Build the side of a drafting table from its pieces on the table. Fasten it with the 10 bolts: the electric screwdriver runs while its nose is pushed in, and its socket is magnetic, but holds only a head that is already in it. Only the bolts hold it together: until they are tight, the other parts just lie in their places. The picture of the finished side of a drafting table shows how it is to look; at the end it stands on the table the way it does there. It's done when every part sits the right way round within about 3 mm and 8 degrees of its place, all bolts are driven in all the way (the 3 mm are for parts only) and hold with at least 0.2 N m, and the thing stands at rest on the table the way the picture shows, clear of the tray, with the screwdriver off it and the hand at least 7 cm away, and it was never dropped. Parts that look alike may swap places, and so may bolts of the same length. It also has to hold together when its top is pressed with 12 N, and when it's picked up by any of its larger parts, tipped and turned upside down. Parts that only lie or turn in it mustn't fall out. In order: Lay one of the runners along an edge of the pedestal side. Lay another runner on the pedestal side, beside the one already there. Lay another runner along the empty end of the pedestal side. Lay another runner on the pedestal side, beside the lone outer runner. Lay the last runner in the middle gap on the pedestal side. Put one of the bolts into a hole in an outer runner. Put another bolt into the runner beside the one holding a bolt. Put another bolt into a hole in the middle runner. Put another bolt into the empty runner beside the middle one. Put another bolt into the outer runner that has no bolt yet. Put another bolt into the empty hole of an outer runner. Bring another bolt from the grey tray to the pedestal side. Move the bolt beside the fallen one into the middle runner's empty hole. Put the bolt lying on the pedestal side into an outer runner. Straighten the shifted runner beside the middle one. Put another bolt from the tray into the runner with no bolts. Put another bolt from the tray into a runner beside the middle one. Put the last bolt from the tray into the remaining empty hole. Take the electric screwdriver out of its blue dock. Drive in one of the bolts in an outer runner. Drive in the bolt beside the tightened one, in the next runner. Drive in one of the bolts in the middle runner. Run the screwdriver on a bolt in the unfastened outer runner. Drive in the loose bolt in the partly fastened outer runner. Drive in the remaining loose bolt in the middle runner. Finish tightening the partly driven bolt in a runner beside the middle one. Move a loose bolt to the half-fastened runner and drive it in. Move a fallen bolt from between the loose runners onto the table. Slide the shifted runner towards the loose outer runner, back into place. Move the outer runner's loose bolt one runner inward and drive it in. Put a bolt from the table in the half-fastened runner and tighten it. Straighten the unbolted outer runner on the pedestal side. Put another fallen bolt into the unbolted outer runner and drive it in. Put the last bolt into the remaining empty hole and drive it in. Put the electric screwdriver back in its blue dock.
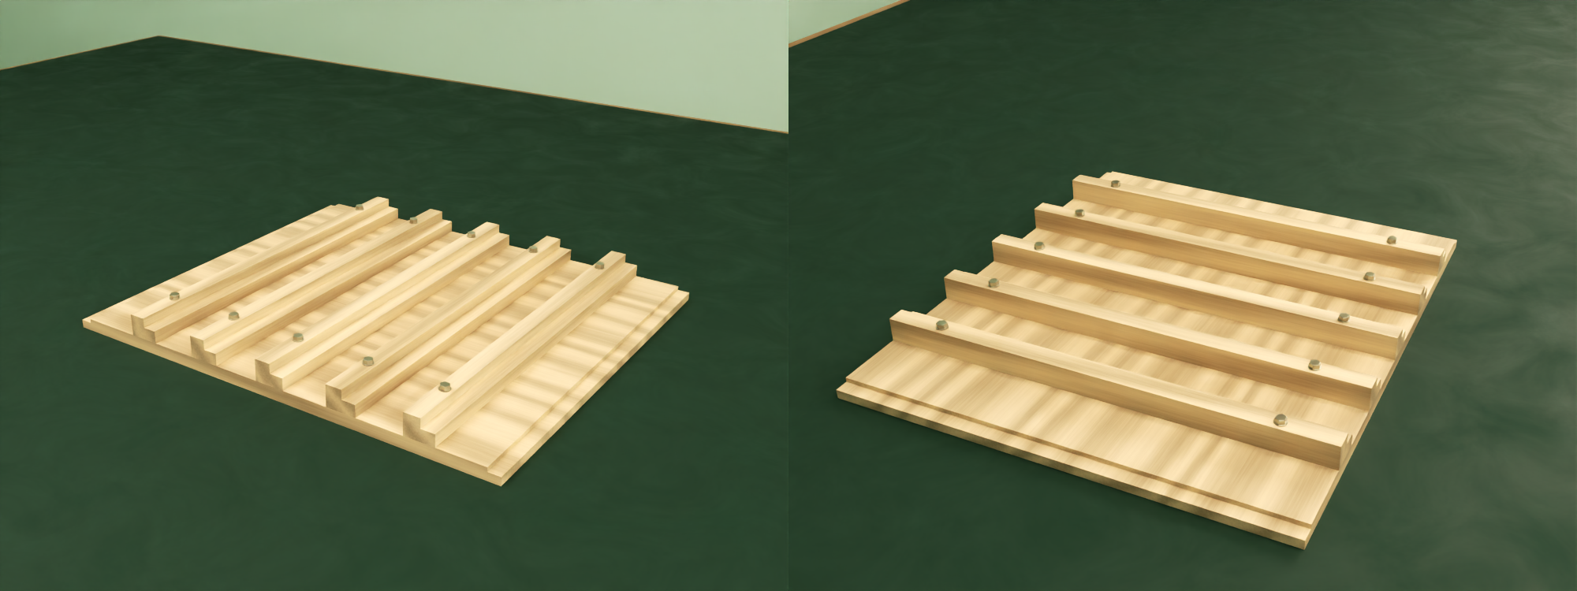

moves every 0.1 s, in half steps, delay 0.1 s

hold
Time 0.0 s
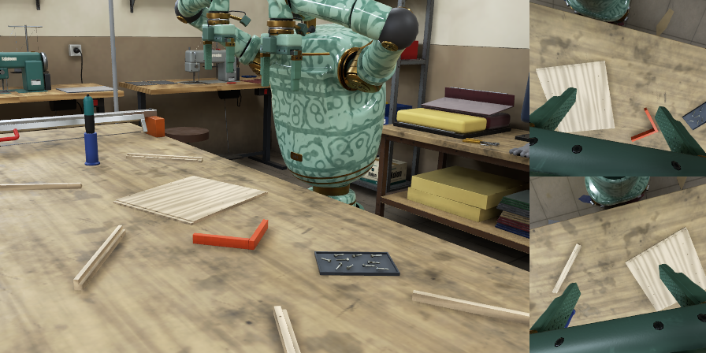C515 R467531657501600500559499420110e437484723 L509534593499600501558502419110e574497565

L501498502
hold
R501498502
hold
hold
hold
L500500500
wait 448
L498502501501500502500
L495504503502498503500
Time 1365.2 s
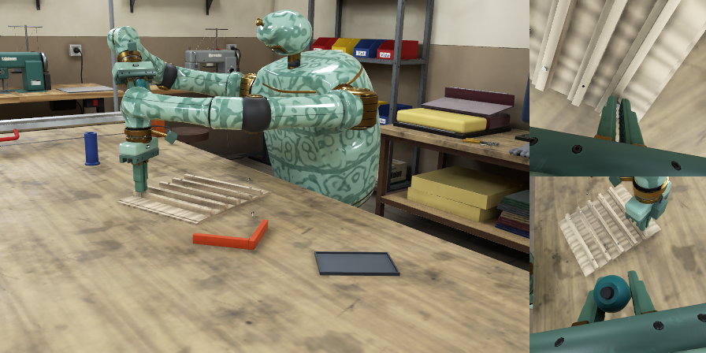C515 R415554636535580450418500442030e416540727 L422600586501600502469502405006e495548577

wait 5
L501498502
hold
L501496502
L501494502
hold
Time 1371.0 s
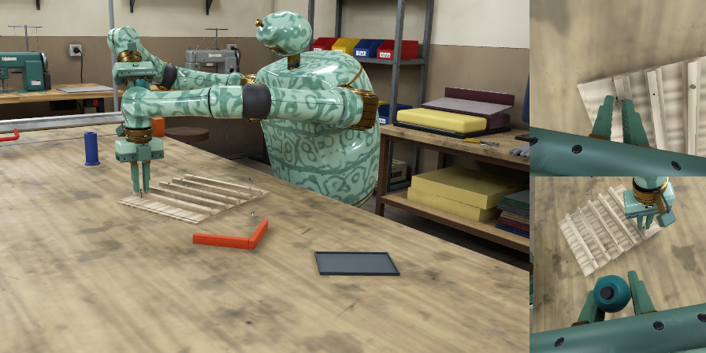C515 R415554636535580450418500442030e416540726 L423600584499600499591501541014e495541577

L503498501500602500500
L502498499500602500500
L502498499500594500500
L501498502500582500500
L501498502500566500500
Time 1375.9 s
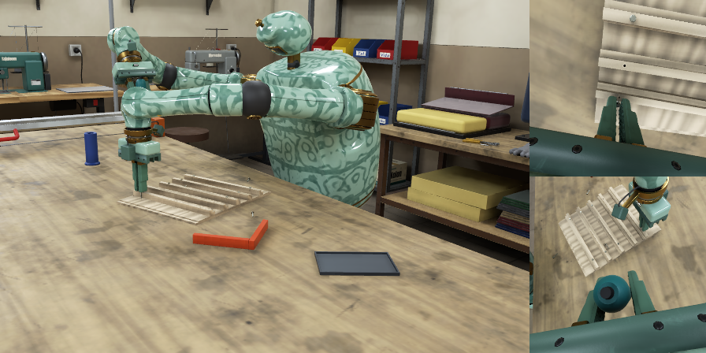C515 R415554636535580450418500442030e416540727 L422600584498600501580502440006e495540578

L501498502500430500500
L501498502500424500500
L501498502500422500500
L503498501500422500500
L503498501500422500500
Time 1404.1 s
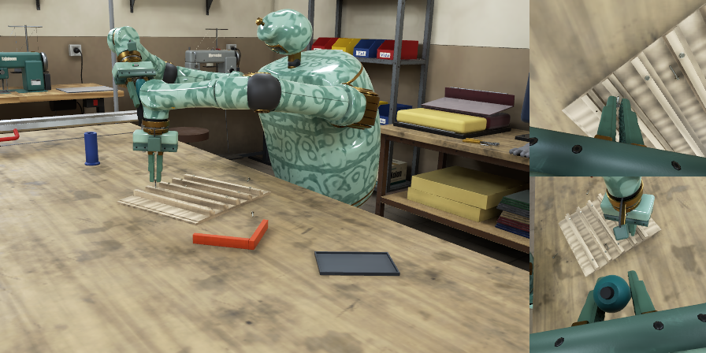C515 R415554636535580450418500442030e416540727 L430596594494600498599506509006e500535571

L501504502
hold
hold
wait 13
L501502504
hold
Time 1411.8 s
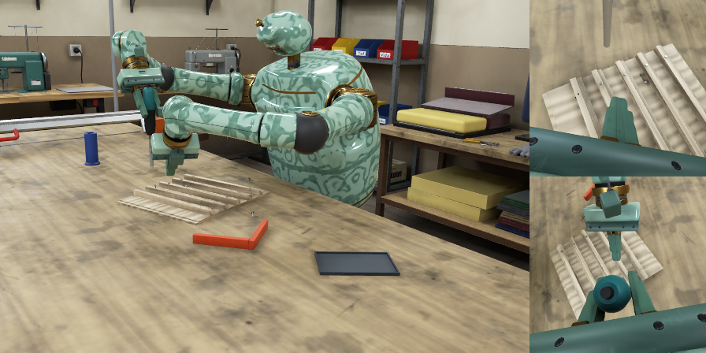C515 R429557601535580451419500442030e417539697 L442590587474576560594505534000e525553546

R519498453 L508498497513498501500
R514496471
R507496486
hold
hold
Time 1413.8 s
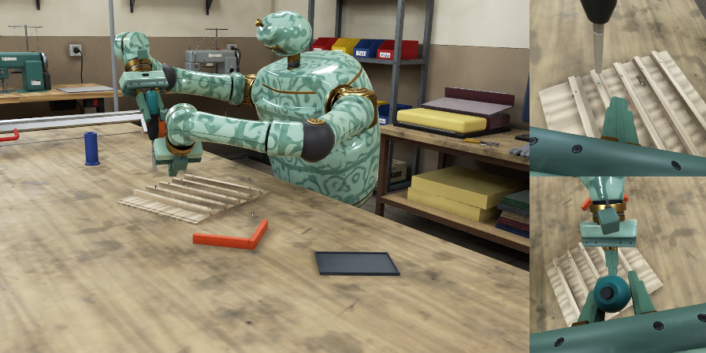C515 R432557591535580450419499442030e420538686 L443590587473571566593503536000e528557545

R501524502 L501530502
R501526502 L501536502
R502520503 L503534501
R501512502 L503526501
R501508502 L501516502
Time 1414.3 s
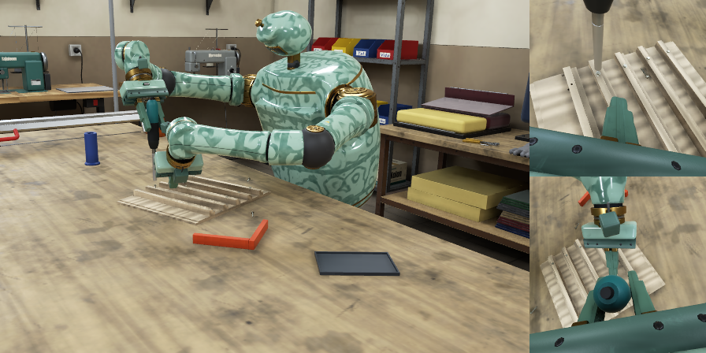C515 R432563591535580450419499442030e419542688 L443598586473571566593502536000e529561545

R501504502 L500510500
L500510500
L501508502
L501510502
L501512502
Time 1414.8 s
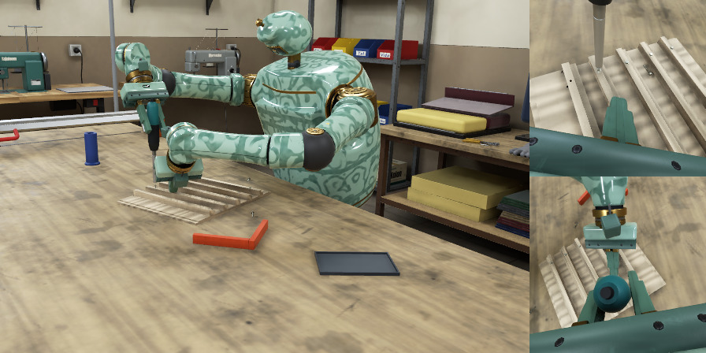C515 R432564591535580450419499442030e419543688 L443600586473570566593503536000e529563545

hold
hold
hold
hold
hold
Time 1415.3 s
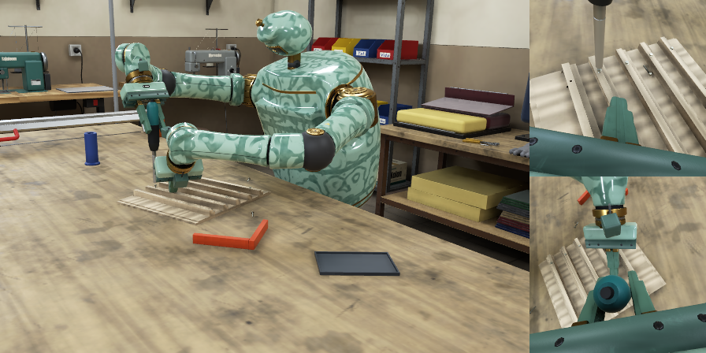C515 R432564591535580450419499442030e419543688 L443600586472570566593503536000e529563545

hold
hold
hold
hold
hold
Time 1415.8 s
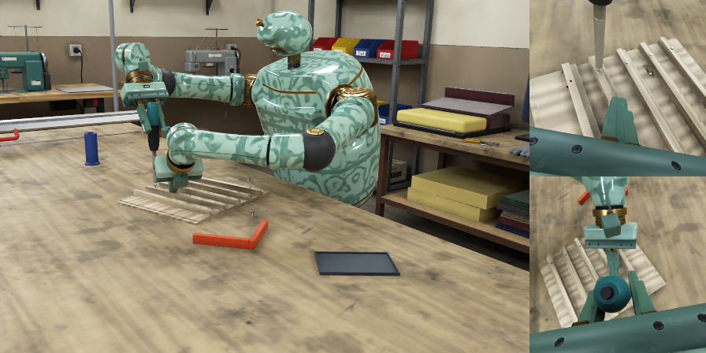C515 R432564591535580450419499442030e419543688 L443600586472570566593503536000e529563545

hold
hold
hold
hold
hold
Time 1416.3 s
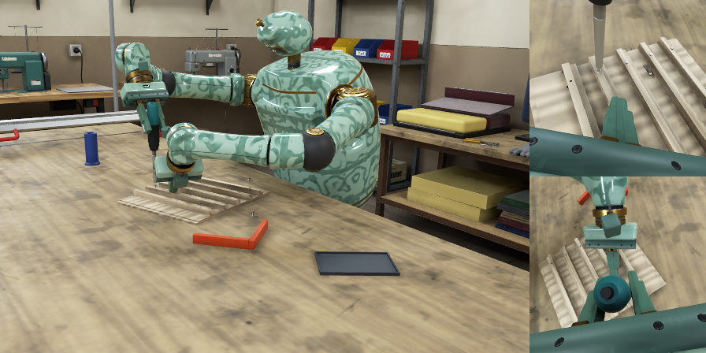C515 R432564591535580450419499442030e419543688 L443600586472570566593503536000e529563545

hold
hold
hold
hold
hold
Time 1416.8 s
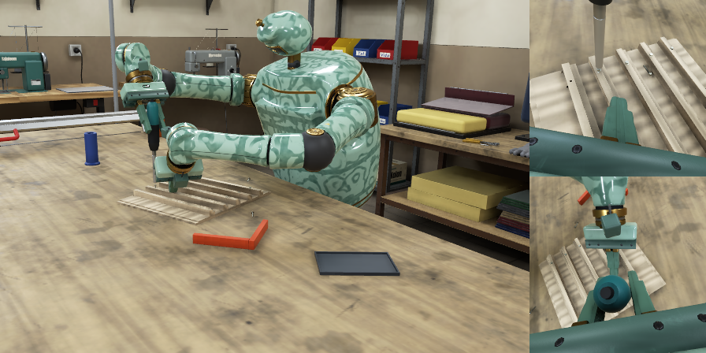C515 R432564591535580450419499442030e419543688 L443600586472570566593503536000e529563545

hold
hold
hold
hold
hold
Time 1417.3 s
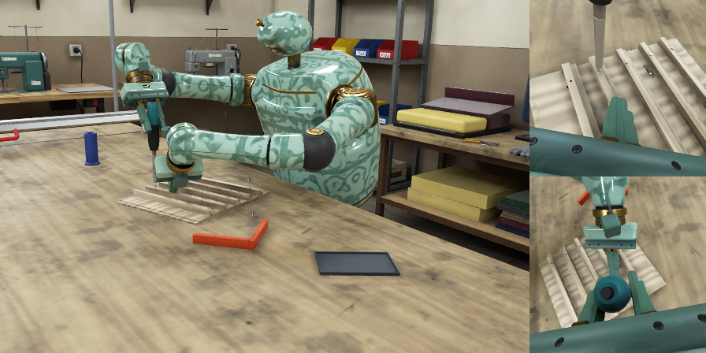C515 R432564591535580450419499442030e419543688 L443600586472570566593503536000e529563545

hold
hold
hold
hold
hold
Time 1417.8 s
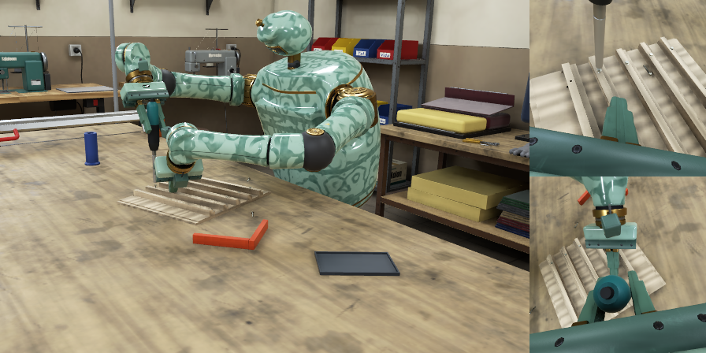C515 R432564591535580450419499442030e419543688 L443600586472570566593503536000e529563545

hold
hold
hold
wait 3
R500502500
R500504500
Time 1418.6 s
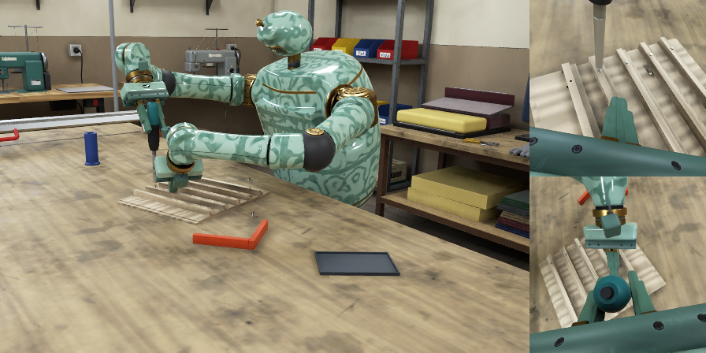C515 R432564591535580450419499442030e419543688 L443600586472570566593503536000e529563545

R500506500
R500506500
R500506500
R500504500
R500506500
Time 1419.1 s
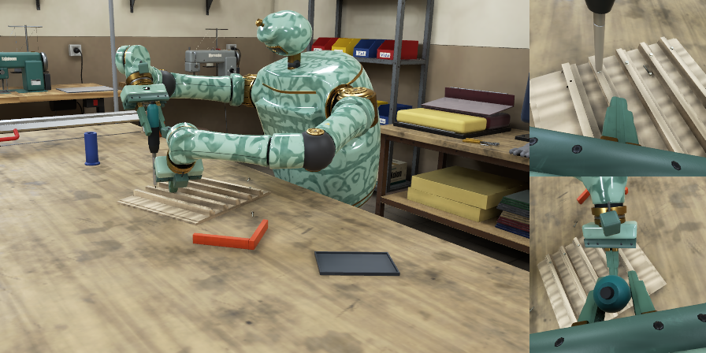C515 R432566591535579450419499442030e419544688 L443600586472570566593503536000e529563545

R500508500
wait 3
R500506500
R500508500
hold
hold
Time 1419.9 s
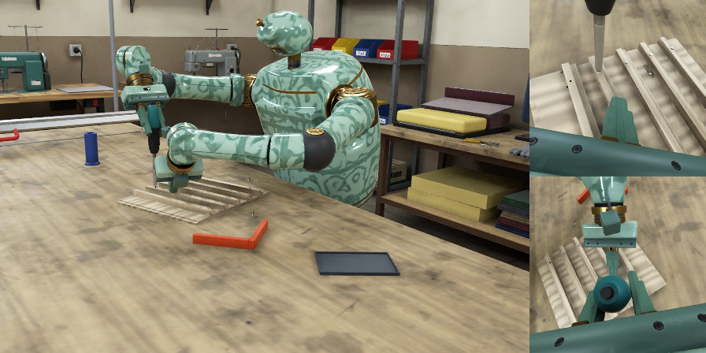C515 R432566591534579450419498442030e418544688 L443600587472570566593503536000e529563546

hold
hold
R500506500
hold
R500508500
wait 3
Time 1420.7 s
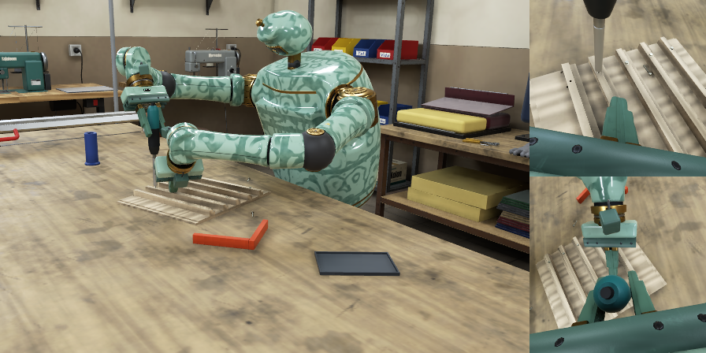C515 R432567591534579450419498442030e418544688 L443600587472570566593503536000e529563545

R500508500
hold
hold
hold
hold
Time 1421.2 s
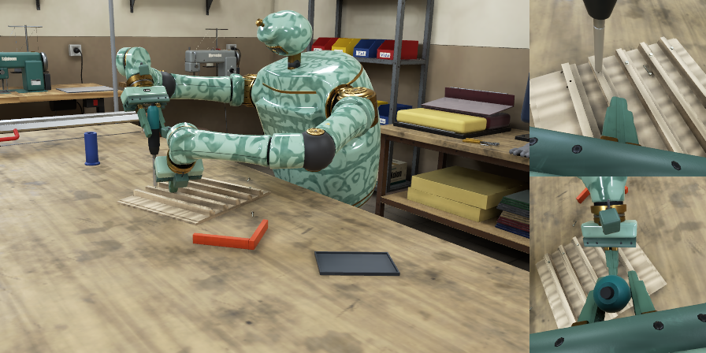C515 R432567591534579450419498442030e418544688 L443600587472570566593503536000e529563545

hold
hold
Re499488503
hold
R500506500
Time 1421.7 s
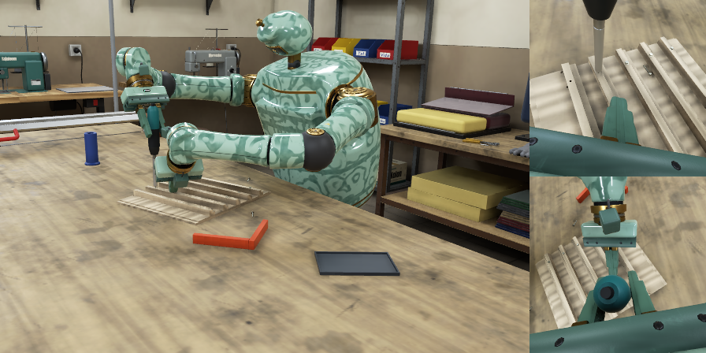C515 R432567591534579450419498442030e418544689 L443600587472570566593503536000e529563545

R500508500
hold
hold
hold
hold
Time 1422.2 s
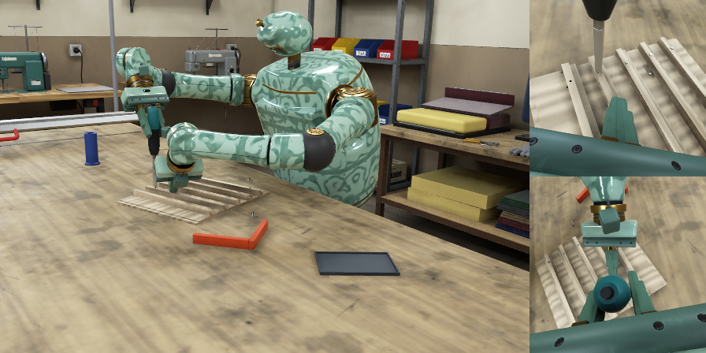C515 R432567591534579450419498442030e418543689 L443600587472570566593503536000e529563545

R500508500
hold
hold
hold
hold
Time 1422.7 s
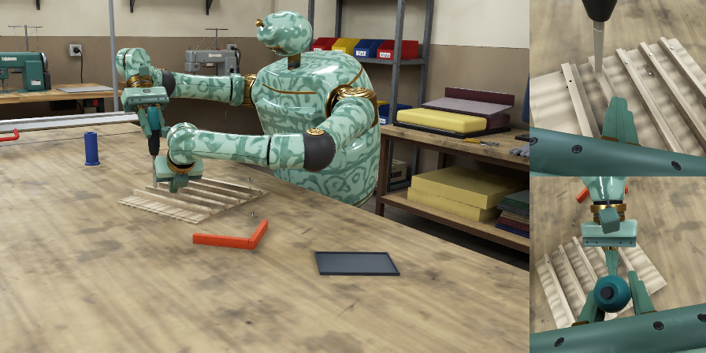C515 R432567591535579450419498442030e418543689 L443600587472570566593503536000e529563545

hold
hold
hold
hold
hold
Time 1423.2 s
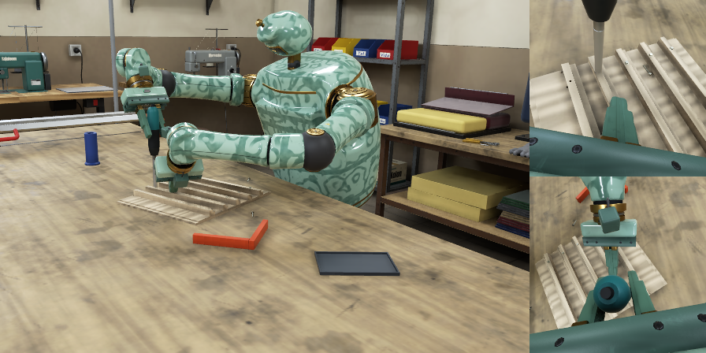C515 R432567591534579450419498442030e418543689 L443600587472570566593503536000e529563545

hold
hold
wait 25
R500508500
hold
hold
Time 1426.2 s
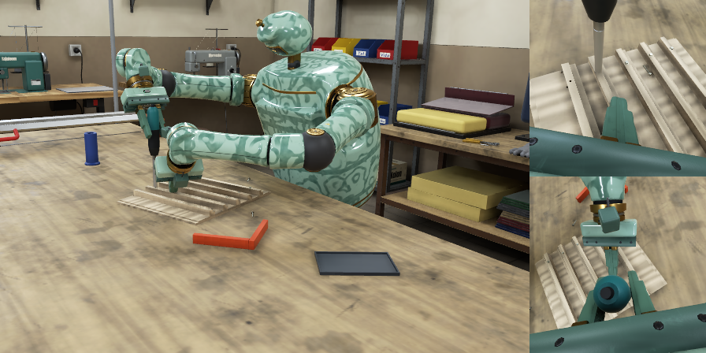C515 R432568591534579450419498442030e418543689 L443600587472570566593503536000e529563545

hold
hold
hold
R500508500
hold
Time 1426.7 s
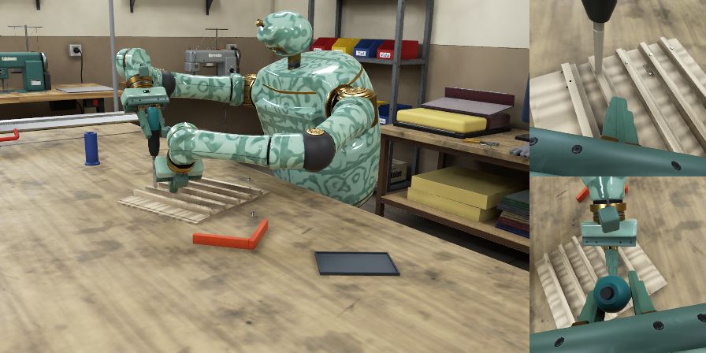C515 R432568591534579450419498442030e418543689 L443600587472570566593503536000e529563545

hold
hold
hold
hold
R500508500
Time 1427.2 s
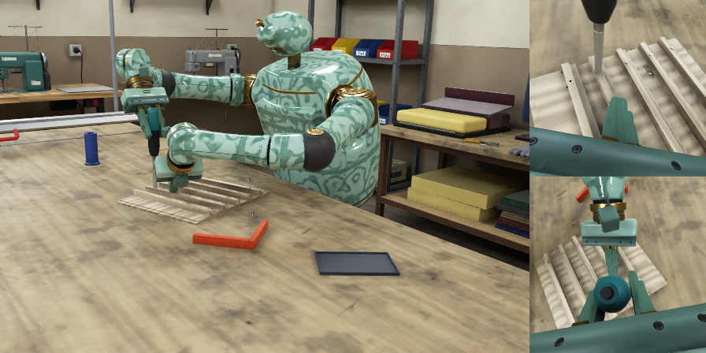C515 R432568591535579450419498442030e418543689 L443600587472570566593503536000e529563545

hold
hold
hold
hold
R500508500
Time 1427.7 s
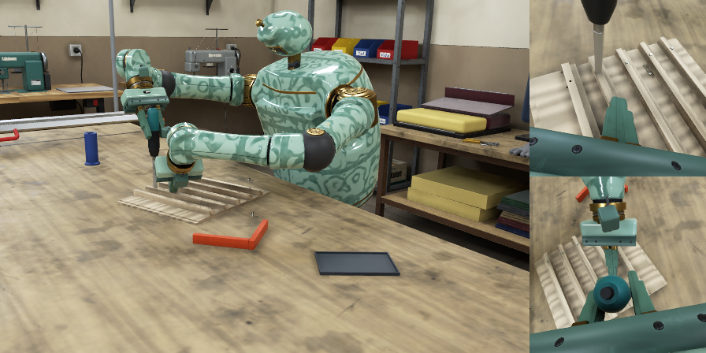C515 R432568591535579450419498442030e418543689 L443600587472570566593503536000e529563545

hold
hold
hold
hold
hold
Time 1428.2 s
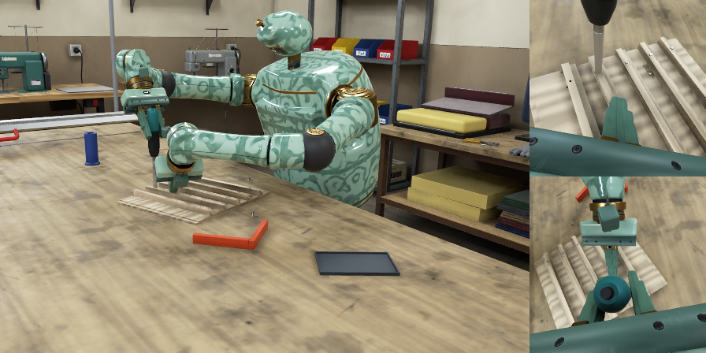C515 R432568591535579450419498442030e418544689 L443600587472570566593503536000e529563545

hold
R500508500
hold
hold
hold
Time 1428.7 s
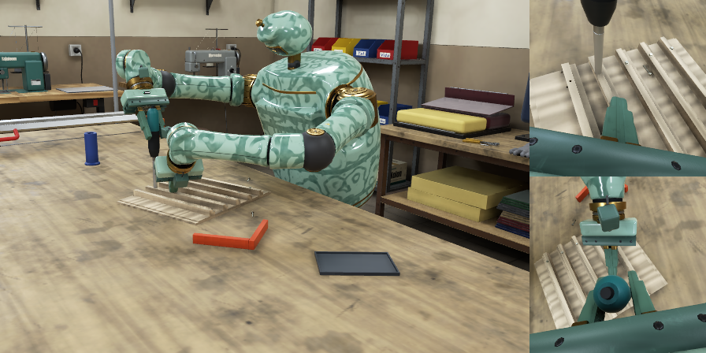C515 R432568591535579450419498441030e418544689 L443600587472570566593503536000e529563545

hold
hold
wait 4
Re502492499
hold
hold
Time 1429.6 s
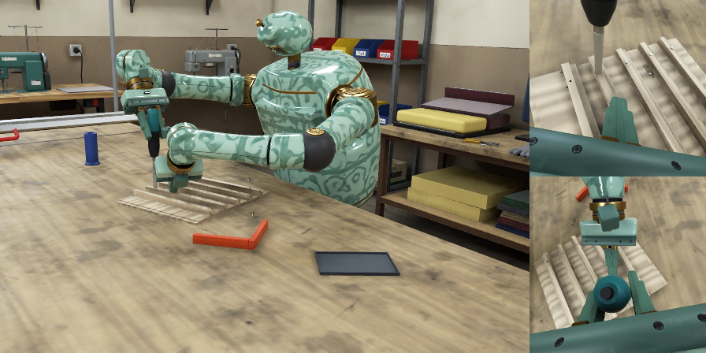C515 R432568591535579450419498442030e418543689 L443600587472570566593503536000e529563545

hold
hold
hold
hold
hold
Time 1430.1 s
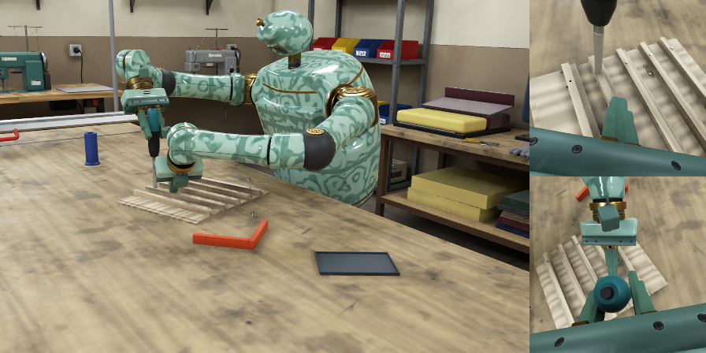C515 R432568591535579450419498442030e418543690 L443600587472570566593503536000e529563546

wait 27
R500504500
R500500500
R500492500
R500482500
R500466500
R503456501
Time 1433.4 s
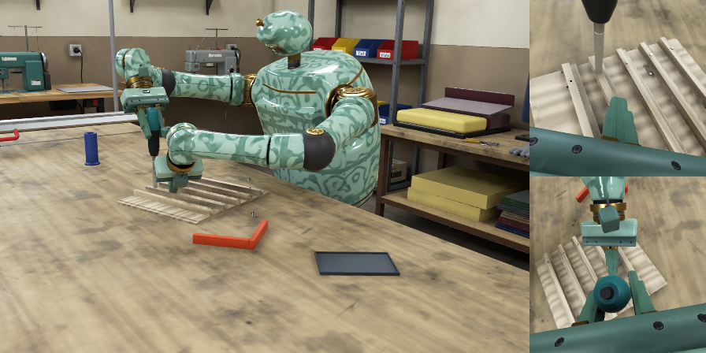C515 R432567591535579450419499442030e418542689 L443600586472570566593503536000e529563546

R508454502 L503510501
R519454504 L503504501
R540462509 L503494501
R562476514 L501478502
R566486516 L503460501497500499500
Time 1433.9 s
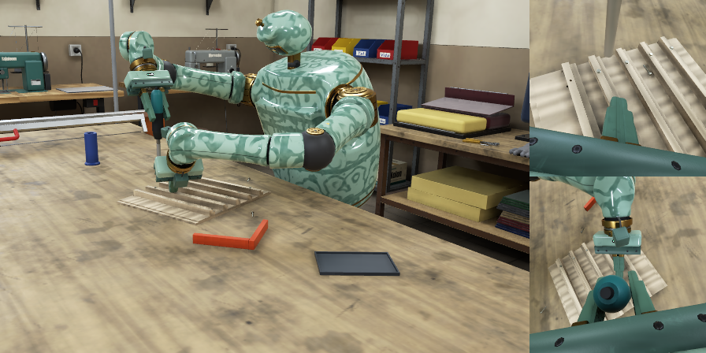C515 R436556592534580450419499442030e420535689 L443600586473570566593503536000e529562545

R554492512 L509450499494500499500
R533496507 L524456489486502497500
R515498504 L548472478471504496500
L570490468454508492514
L586504459443510490508
